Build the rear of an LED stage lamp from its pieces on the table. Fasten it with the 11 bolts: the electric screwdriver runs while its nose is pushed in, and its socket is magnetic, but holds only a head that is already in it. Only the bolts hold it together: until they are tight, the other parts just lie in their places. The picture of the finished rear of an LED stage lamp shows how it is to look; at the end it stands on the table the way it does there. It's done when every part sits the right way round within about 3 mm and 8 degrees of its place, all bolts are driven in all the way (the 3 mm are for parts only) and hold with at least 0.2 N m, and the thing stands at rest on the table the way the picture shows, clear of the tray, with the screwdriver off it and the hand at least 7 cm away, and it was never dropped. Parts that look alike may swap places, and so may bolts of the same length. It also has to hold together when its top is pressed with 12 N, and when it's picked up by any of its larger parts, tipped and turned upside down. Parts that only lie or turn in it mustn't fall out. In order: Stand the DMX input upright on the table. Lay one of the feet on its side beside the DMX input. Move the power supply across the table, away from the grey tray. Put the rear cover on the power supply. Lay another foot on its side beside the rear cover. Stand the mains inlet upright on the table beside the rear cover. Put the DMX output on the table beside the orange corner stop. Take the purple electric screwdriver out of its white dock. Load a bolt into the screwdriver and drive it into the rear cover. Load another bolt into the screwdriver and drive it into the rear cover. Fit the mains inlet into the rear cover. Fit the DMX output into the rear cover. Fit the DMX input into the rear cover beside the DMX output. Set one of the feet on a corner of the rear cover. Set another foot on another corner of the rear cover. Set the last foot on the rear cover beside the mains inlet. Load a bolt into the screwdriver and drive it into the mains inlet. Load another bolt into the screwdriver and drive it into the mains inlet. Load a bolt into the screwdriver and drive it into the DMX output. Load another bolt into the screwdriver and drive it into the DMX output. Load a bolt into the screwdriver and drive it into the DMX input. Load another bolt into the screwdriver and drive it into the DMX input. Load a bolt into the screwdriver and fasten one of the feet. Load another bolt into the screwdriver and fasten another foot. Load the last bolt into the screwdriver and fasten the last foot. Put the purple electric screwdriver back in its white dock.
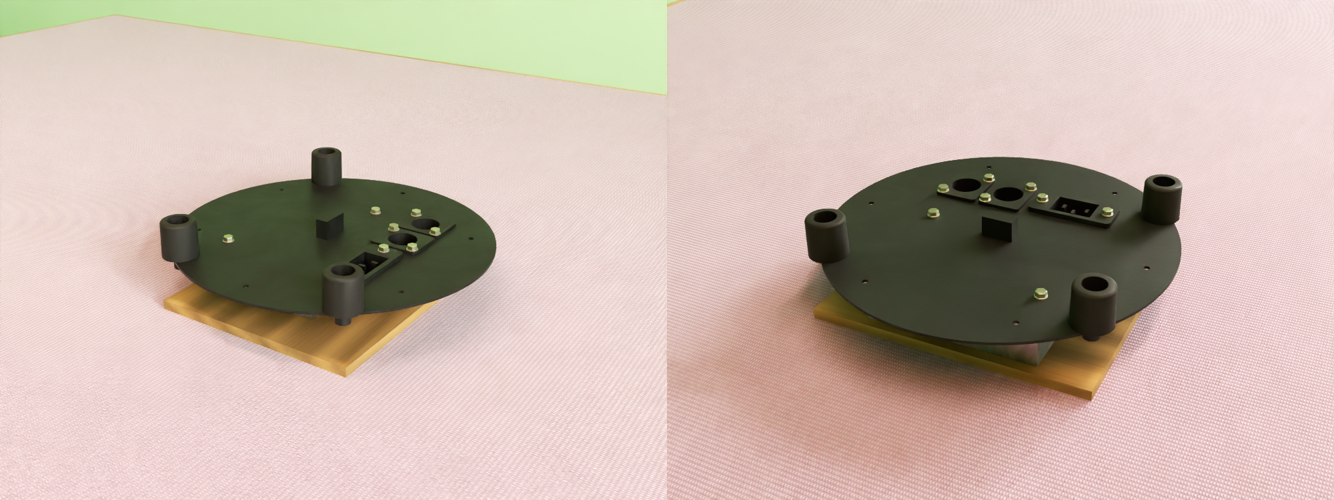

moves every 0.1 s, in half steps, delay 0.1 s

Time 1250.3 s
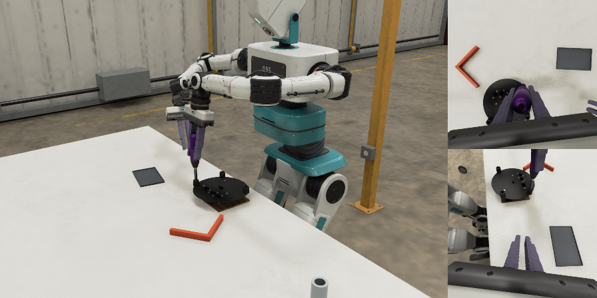C522 R464662659510579440403493475012e479599763 L471653606483598491441497581033e528578553

hold
hold
hold
hold
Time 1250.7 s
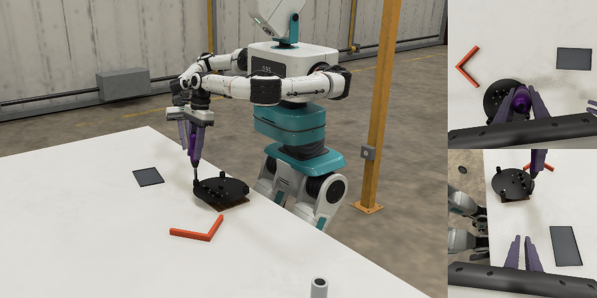C522 R464662659510579440403493475012e479599763 L471653606483598491441497581033e528578553

hold
hold
hold
hold
